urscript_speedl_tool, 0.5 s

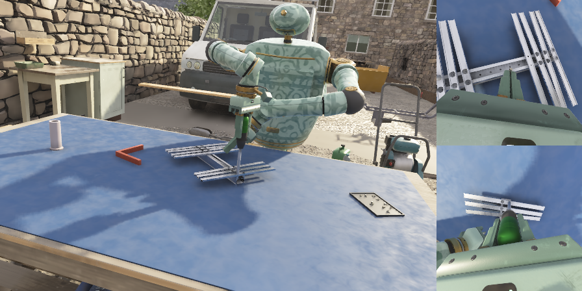R 102 277 1002, 0 100 0, -60 0 -80, 34. L 68 384 1145, -62 78 -3, -7 -1 100, 2. Base. Camera 457, 3 31 95, 100 -9 0

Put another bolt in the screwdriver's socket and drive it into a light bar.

speedl(in_tool([0.000, -0.001, 0.000, 0.00, 0.00, 0.00]), a=5) # right
rq_move(198) # right
speedl(in_tool([0.013, -0.039, 0.078, 0.00, 0.17, 0.03]), a=5) # left
rq_move(255) # left
set_base([0.000, 0.000, 0.000])
